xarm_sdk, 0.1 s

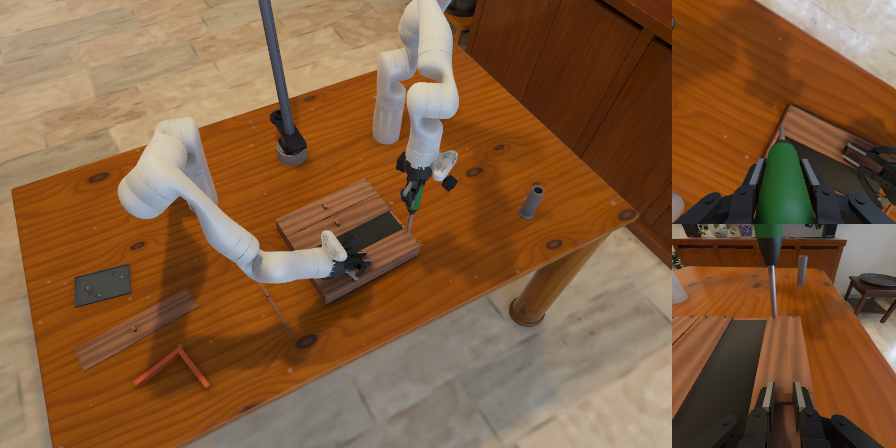R 504 -16 842, -6 82 -57, 100 7 0, 19. L 472 148 987, 1 1 -100, 50 -87 0, 38. Camera 1078 -391 1966, -51 27 -82, 45 89 1
right.set_servo_cartesian([504.3, -16.2, 842.0, 179.9, -55.0, 94.1])
right.set_gripper_position(190)
left.set_servo_cartesian([471.5, 148.5, 987.1, -179.8, -0.8, 30.1])
left.set_gripper_position(377)

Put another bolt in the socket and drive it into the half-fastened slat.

right.set_servo_cartesian([504.3, -16.1, 842.1, 179.9, -55.0, 94.1])
left.set_servo_cartesian([471.5, 148.5, 979.1, -179.9, -0.8, 30.1])
left.set_gripper_position(0)
